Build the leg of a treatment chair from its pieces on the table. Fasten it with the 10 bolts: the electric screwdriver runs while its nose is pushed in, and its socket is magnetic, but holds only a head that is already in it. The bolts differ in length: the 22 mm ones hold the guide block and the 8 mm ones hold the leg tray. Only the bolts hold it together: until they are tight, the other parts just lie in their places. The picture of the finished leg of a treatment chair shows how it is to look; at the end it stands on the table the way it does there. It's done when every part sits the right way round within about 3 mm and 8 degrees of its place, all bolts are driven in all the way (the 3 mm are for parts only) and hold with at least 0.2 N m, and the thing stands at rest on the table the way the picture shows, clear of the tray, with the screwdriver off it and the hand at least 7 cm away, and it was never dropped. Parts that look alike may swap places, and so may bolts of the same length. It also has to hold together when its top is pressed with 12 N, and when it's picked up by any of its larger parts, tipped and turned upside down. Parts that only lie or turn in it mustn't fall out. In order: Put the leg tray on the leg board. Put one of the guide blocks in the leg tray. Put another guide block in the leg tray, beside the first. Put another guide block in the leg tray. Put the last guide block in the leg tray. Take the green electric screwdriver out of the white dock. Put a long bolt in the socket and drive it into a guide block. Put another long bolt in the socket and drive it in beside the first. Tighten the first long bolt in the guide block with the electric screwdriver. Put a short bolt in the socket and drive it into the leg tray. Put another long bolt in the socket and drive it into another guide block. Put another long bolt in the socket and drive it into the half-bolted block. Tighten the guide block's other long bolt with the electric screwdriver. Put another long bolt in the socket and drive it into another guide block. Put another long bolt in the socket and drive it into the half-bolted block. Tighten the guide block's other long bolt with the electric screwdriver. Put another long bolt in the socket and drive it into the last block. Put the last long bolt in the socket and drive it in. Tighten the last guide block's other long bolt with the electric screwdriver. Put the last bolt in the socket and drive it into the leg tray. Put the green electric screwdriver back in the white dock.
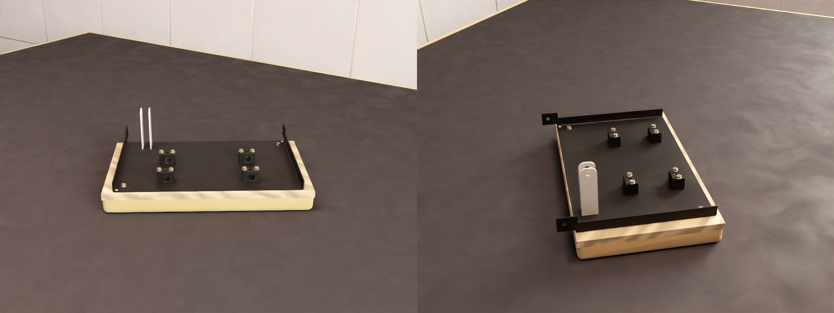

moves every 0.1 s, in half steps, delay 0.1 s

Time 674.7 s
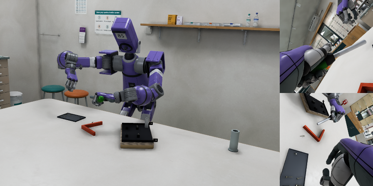C513 R392602664469594486547502412005t518533607i518562608m506543574r490540566e364570759 L440609609436574479577563488000t565405579i521470572m505472560r489475555e527598675

R475540510496518499500
R489522506
R496510503500502502500
hold
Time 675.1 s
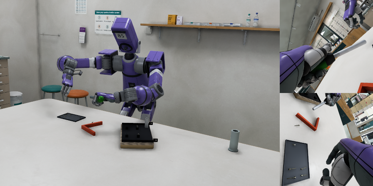C513 R388609666468594487536499407005t518533607i518562608m506543574r490540566e363572762 L440609609436574479577563488000t565405579i521470572m505472560r489475555e527598675

R502500500
hold
hold
hold
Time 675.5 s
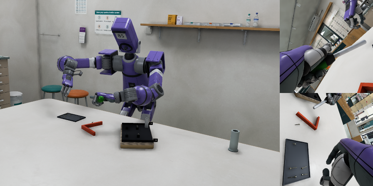C513 R388609666468594488536500407005t518533607i518562608m506543574r490540566e363572762 L440609609436574479577563488000t565405579i521470572m505472560r489475555e527598675

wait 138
Ri500499500
R502508500501492496500e501494504
R504520499505482491500t500501500i500499500
R504538499510470486500
R508552499513458484500
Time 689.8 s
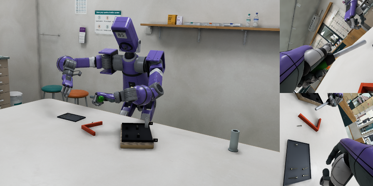C513 R388612666472595487543500410004t518533607i518561608m506543574r490540566e363572762 L440609609436574479576563488000t565405579i521470572m505472560r489475555e526597676

R510554496515452481500 L500498500
R510554496515452479500
R511552496513452480500
R512556498513450480500
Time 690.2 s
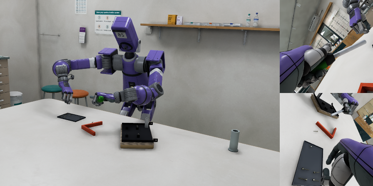C513 R391623666489599491570501429004t518534607i518561608m506543574r490540566e365577757 L440609609436574479577563488000t565405579i521470572m505472560r489475555e526597676

R512550500511456482500
R510538498510466486500
R506522499507480493500
hold
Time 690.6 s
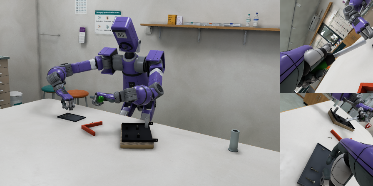C513 R394633666503600498587496451004t518534607i518561608m506543574r490540566e369582748 L440609609436574479577563488000t565405579i521470572m505472560r489475555e526597676

R500502502500498500500
hold
hold
hold
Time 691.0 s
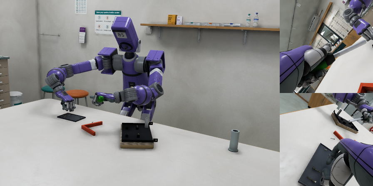C513 R394633666503600498588496453004t518534607i518561608m506543574r490540566e369583748 L440609609436574479577563488000t565405579i521470572m505472560r489475555e526597676

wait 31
R501506504500498500500
R501516508500496502500
R504526511502494502500
R504532513
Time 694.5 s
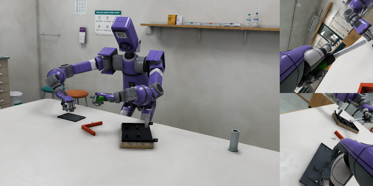C513 R394635667502600498589497454004t518534607i518561608m506543574r490540566e369584749 L440609609436574479577563488000t565405579i521470572m505472560r489475555e526597675

R504530510500498502500e497504505
R501522506
R502514502
R502510500
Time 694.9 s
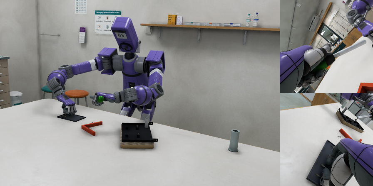C513 R394641669502600499590498455004t518534607i518561608m506543574r490540566e369585749 L440609609436574479577563488000t565405579i521470572m505472560r489475555e526598675

hold
R500504500
Rt500499500
hold
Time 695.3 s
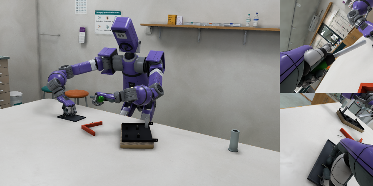C513 R395641668501600499589498455003t518534606i518561608m506543574r490540566e369585749 L440609609436574479577563488000t565405579i521470572m505472560r489475555e527598675

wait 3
Ri500499500
hold
Rt500499501
hold
Rt500501501
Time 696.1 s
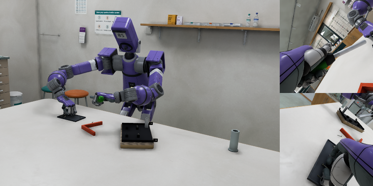C513 R395641668501600499590498455003t518534606i518560608m506543574r490540566e369585749 L440609609436574479577563488000t565405579i521470572m505472560r489475555e526598675

R500506502t500502499i500497499r500500499
Rt500504498i501495498m500500497r500500497
R498506502t500505497i501494497
Rt500503499i500497499m500500497r500500497
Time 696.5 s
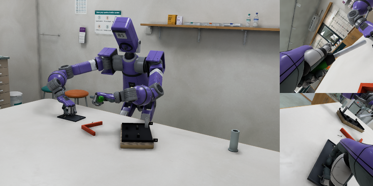C513 R395642668501600499590498455000t518537605i519557606m506543572r490540564e369585749 L440609609436574479577563488000t565405579i521470572m505472560r489475555e526598675

R500506500t500503499i500497499m500500497r500500497
R500506500t500502500m500500497r500500497
Rt500502500i500497500m500500497r500500497
Rt500503500m500500497r500501497
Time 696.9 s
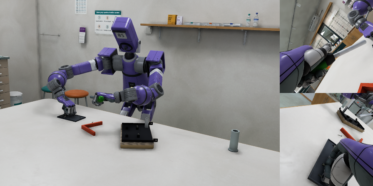C513 R395642668501600499589498455000t518540604i519554605m506543568r490540560e369585749 L440609609436574479577563488000t565405579i521470572m505472560r489475555e526598675

Rm500500497r500501497
Rt500504499i500497499m500500497
Rm500501498r500501498
Ri501496499m500501498
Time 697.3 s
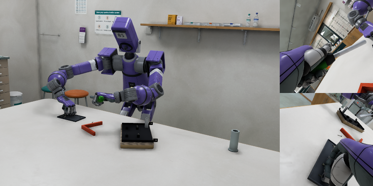C513 R395642668502600499590498455000t518540604i519554606m506543564r490541557e369585749 L440609609436574479577563488000t565405579i521470572m505472560r489475555e526598675

Rm500501499r500501499
Rm500501499r500501500
Rt500501500i500498500m500500501
Rm500500502r500500502
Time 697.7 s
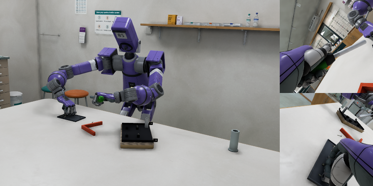C513 R395642668502600498589498455000t518541604i520554606m506545563r490543556e369585749 L440609609436574479577563488000t565405579i521470572m505472560r489475555e526598675

Rm500499503r500499503
hold
Rm500500502
hold
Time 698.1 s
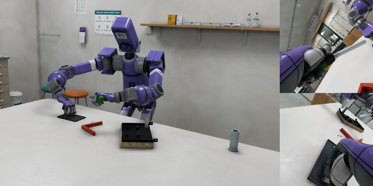C513 R395642668502600499589498455000t518540604i519554606m506544566r490542559e369585749 L440609609436574479577563488000t565405579i521470572m505472560r489475555e526598675

R498506502
R500504502m500500499
R500500502i500499500r500500499
R500496502t500501500
R500490502
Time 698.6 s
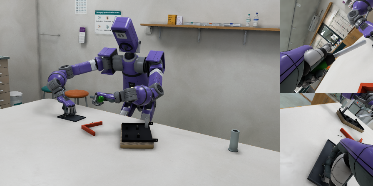C513 R395642668502600499590498455000t518540605i519554607m506544566r490542558e369585749 L440609609436574479577563488000t565405579i521470572m505472560r489475555e526598675

R500486502m500500501r500500501
R500488502
hold
Rm500500501r500500501
